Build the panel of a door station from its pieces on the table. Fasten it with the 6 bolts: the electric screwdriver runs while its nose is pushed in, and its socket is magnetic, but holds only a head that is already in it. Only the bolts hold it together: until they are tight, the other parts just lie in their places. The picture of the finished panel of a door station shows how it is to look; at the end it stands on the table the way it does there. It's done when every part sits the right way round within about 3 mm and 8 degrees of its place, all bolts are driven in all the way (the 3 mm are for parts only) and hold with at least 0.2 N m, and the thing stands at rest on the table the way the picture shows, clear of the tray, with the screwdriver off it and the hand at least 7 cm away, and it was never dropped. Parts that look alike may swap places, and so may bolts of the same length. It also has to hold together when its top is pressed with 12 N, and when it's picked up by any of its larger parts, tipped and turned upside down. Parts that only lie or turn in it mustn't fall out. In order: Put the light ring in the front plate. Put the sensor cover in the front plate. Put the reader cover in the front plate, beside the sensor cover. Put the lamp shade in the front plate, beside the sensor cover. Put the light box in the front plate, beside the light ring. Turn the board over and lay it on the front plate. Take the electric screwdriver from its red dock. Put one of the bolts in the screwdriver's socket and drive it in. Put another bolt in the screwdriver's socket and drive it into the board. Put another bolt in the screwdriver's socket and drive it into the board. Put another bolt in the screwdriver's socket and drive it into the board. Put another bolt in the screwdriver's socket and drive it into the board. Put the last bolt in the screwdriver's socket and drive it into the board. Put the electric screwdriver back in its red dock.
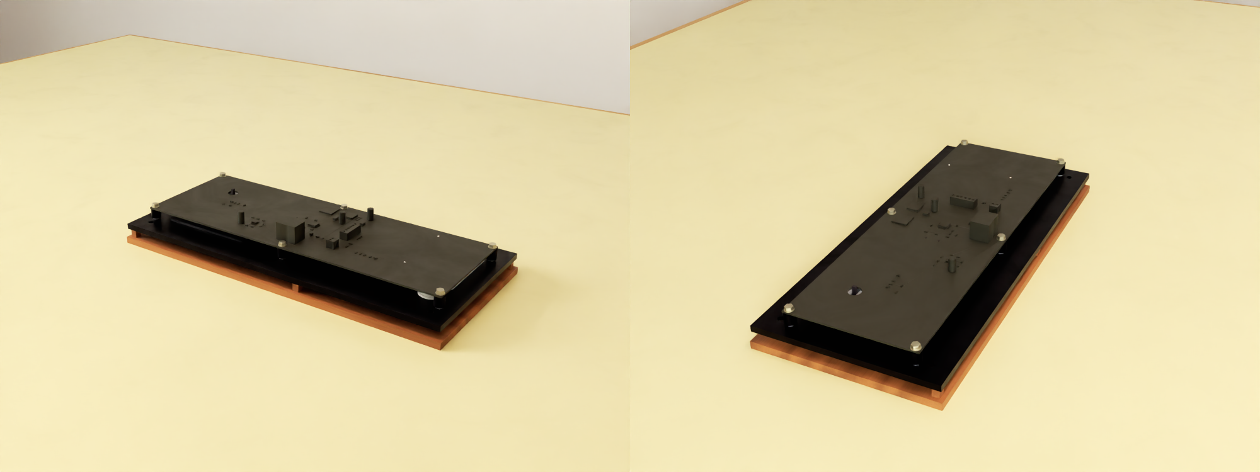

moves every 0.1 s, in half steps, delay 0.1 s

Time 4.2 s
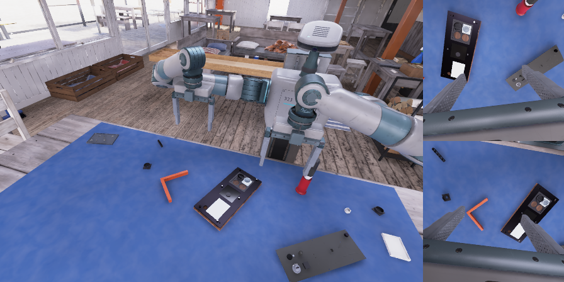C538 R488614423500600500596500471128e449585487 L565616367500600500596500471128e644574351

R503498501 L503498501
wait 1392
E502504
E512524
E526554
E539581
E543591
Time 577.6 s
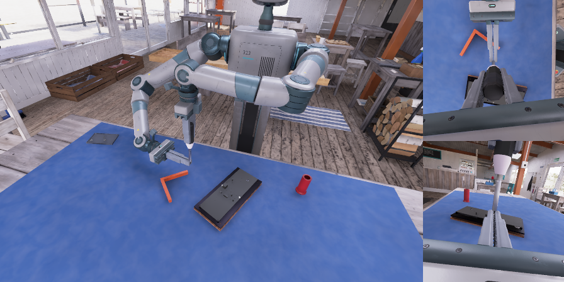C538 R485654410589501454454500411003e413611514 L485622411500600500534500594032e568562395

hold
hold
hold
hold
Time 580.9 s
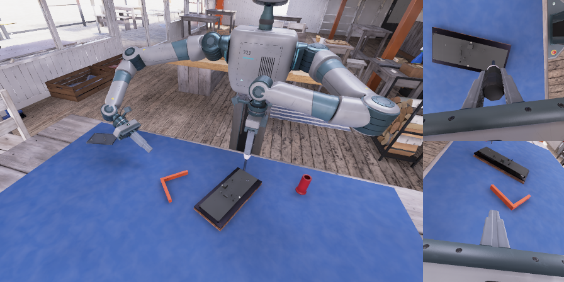C538 R429662439571560463467482407000e402578535 L550633408499600499535501594032e631571382

R383506563509490543500 L589520496
R381506564511490543500 L566530497
R381508564513488542500 L540534500
R381508562513488542500 L521530502
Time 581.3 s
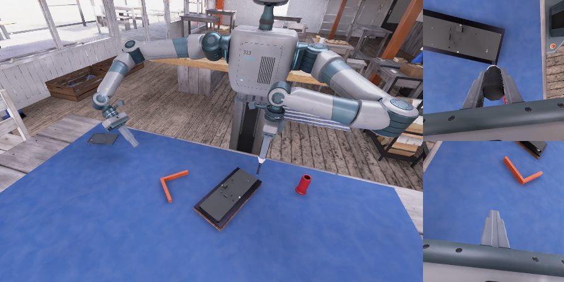C538 R408663450556578471477481404000e401572539 L563638407499600500535501594032e644574384

R381508564513488542500 L509518501
R380506564513488542500
R379504562512486540500
R381504562514486540500
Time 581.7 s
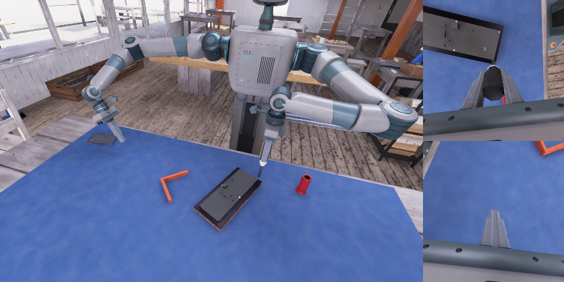C538 R387665461537591481489484402000e401569541 L564641407500600500535501594032e645576385

R381504562514486540500
R381504564517486541500 L502496499
R385504562516486539500
R394506558515488535500
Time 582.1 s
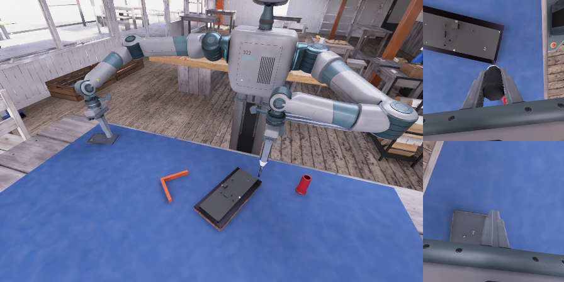C538 R367666471517598492500492400000e401568541 L564641407500600500535501594032e646576385

R412514548513490529500
R432526538511492524500e499510482
R456538526507494517500
R474546516505496511500
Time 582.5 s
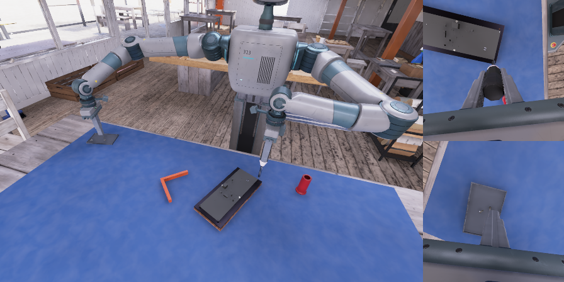C538 R353670478503600499506499400000e401569540 L564641407500600499535501594032e646576385

R488546510
R497534503
R501520502
hold
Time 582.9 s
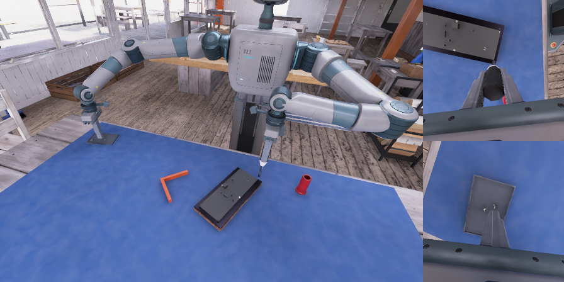C538 R351677479501600501507501400000e401572537 L564641407500600500535501594032e646576385

hold
hold
hold
hold
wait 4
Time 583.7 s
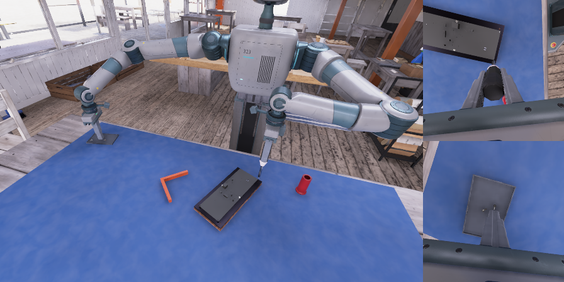C538 R351678479500600501507501400000e401572537 L564641407500600499535501594032e646576385

hold
hold
hold
hold
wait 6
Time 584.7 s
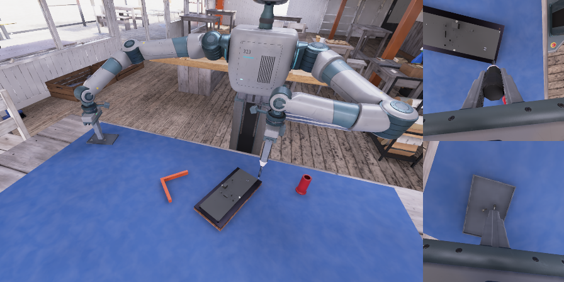C538 R351678479500600501507501400000e401572537 L564641407500600500535501594032e646576385

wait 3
L501498502
L497500503
L495502506
L495504506
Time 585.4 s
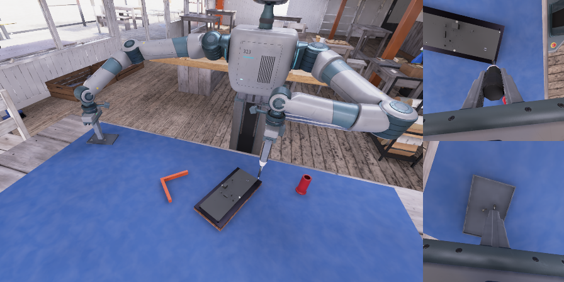C538 R351677479500600501507501400000e401572537 L563641407500600499535501594032e645576385

L497506505
L499506502
L501506502
L501506502
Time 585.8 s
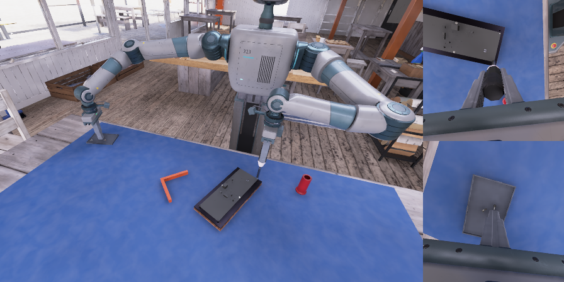C538 R351678479500600501507501400000e401572537 L562643408500600499535501594032e644577385

L503506503
L502506501
L502504501
hold
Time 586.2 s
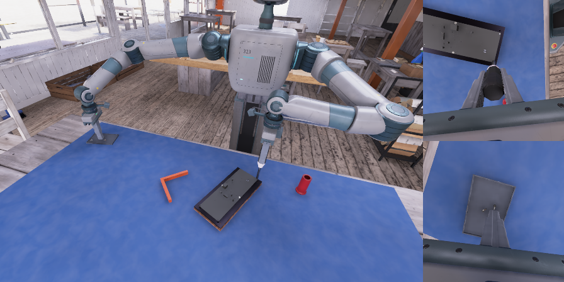C538 R351678479500600501507501400000e401572537 L562644408500600500535500594032e644578385

hold
L502498501
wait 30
R509498501 L502500501
R520500502 L502502501
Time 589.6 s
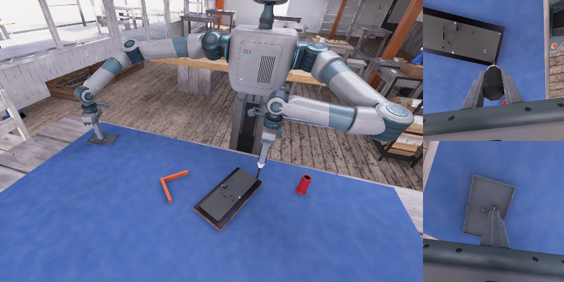C538 R351678479500600500507500400000e401572537 L562644408500600500535500594032e644578385

R526502503 L502504501
R523504501 L502506501
R515506502 L502508501
R508508500 L502510501
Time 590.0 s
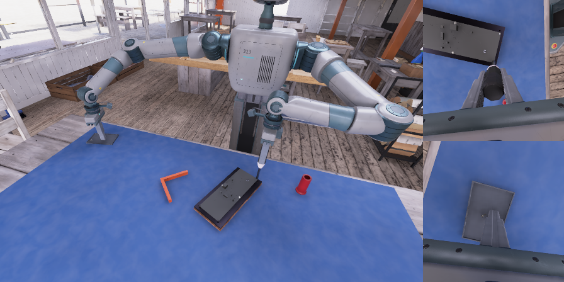C538 R355679480500600501507501400000e401571539 L562645408500600500535501594032e644579385

R504508501
L502508501
R505500503
R513500502
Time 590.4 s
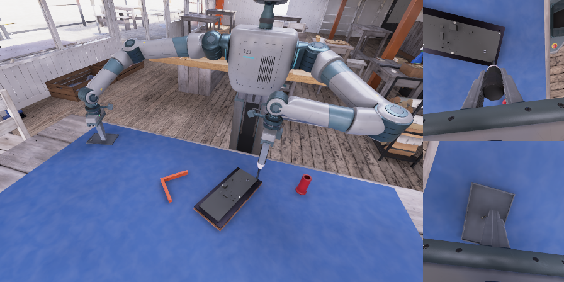C538 R355680480500600500507500400000e401571538 L562645408500600499535501594032e644579385

R521500502
R526500503
R528500504
R526500504 L502508501
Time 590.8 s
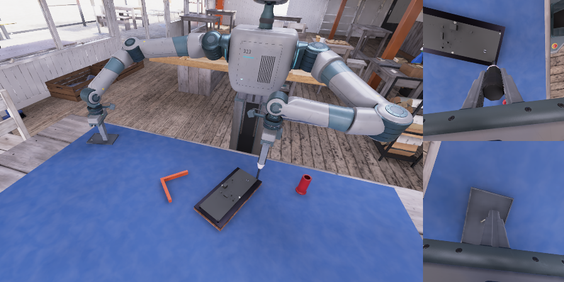C538 R359679480500600500507500400000e402570540 L562645408500600499535501594032e644579385

R528500502
R526500503
R519496500 L502508501500502500500
R507488502
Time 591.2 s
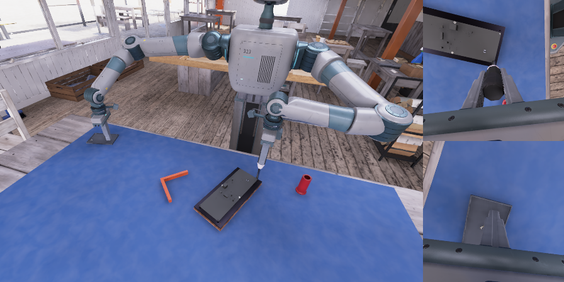C538 R363679480500600500507500400000e402569542 L562645408500600500534500594032e644579385

R492484500
R481484500
R481488500498500501514
R489494499
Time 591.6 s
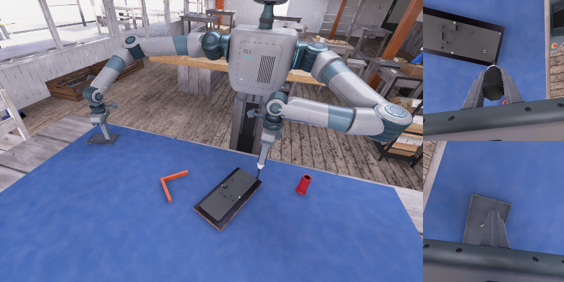C538 R360678480500600500507500400010e402568542 L562645408500600500535500594032e644579385

L502508501
hold
hold
hold
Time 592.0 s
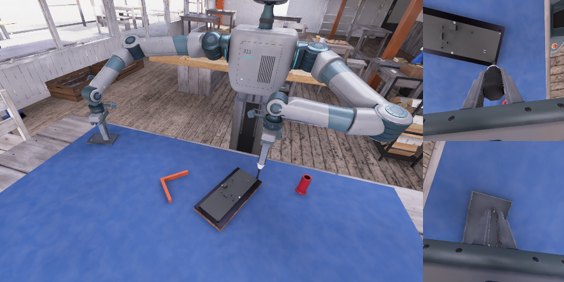C538 R360678480500600500507500400014e402568542 L562646408500600500535500594032e644579385

hold
hold
hold
hold
